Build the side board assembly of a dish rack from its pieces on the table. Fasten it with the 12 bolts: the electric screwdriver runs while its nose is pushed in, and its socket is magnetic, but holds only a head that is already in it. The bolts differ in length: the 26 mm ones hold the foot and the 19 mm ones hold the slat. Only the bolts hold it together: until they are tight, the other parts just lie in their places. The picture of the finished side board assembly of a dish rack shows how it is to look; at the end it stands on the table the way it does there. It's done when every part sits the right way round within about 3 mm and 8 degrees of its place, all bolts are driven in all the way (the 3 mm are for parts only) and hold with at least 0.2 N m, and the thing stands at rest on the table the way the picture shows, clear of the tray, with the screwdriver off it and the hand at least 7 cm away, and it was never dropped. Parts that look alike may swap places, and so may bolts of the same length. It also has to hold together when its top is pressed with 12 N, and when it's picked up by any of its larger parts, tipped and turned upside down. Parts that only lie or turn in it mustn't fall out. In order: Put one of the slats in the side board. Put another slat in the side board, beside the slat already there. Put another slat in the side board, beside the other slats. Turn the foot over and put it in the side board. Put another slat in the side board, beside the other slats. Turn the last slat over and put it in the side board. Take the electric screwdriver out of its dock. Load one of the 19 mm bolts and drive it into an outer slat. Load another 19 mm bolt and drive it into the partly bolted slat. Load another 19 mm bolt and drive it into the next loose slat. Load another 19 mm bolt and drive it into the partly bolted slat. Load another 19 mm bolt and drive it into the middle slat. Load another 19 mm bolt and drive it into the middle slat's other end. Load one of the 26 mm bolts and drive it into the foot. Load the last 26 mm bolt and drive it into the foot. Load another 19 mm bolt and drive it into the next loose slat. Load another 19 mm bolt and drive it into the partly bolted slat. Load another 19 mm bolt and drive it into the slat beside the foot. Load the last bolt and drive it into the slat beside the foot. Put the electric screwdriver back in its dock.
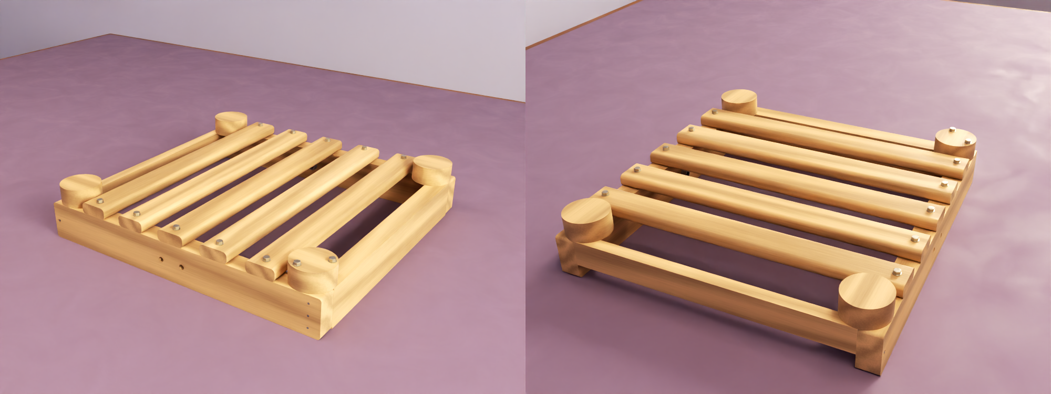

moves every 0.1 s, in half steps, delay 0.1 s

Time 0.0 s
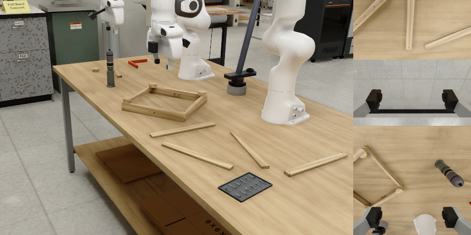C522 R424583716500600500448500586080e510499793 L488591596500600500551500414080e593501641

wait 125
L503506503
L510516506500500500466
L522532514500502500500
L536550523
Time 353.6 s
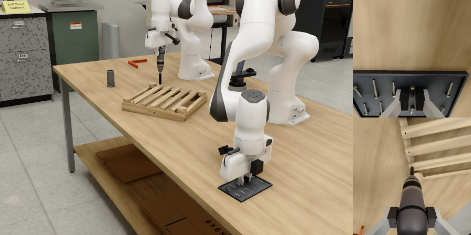C522 R482610722501600500443501418035e530498811 L555661513500600500576500565009e577532596

hold
hold
hold
hold
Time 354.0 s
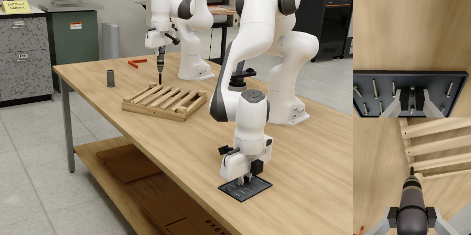C522 R482611722501600500443500418035e530498812 L555661513500600500576500565009e577532596

hold
hold
hold
hold
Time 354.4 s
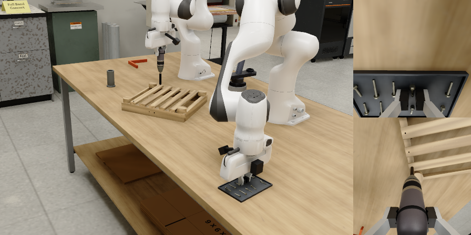C522 R482611722501600500443500418035e530498811 L555661513500600500576500565009e577532596

L500500500500500500503
L500500500500500500503
L500500500500500500503
L500500500500500500495
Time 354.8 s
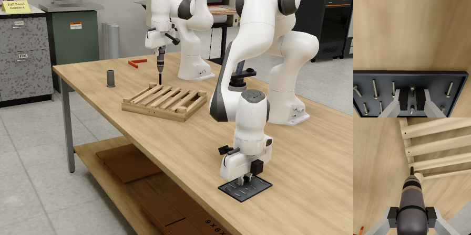C522 R482611722501600500443500418035e530498811 L555661513500600500576500565012e577532596

hold
hold
L500500500500500500495
hold
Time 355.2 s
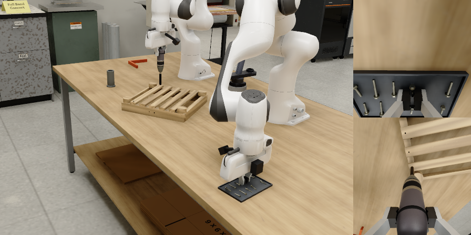C522 R482611722501600500443500418035e530498811 L555661513500600500576500565004e577532596

hold
hold
R500506500 L500496500
L500490500
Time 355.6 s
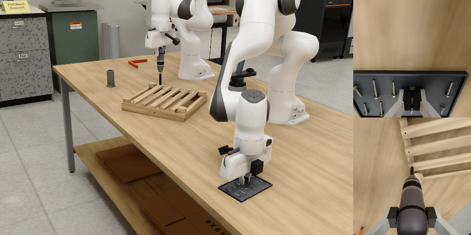C522 R482611722501600500443500418035e530498811 L555661513500600500576500565001e577532596

L498480506502500501500
R502506501 L493468520507502504500
L484456539515502507500
L476452561525504511500
